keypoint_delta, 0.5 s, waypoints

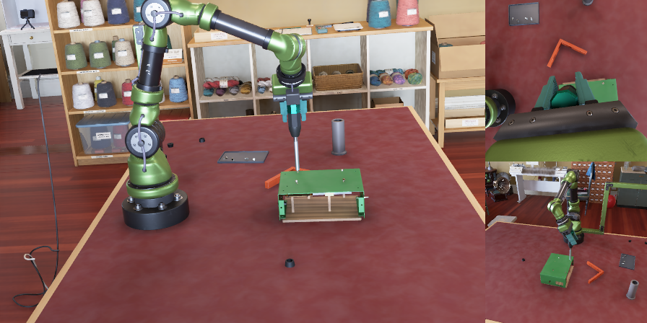R 93 449 1571, 4 87 49, 100 -1 -6, 36. Camera 680, -3 34 94, 100 8 0

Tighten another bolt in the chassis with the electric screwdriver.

R501502502509500499490500500
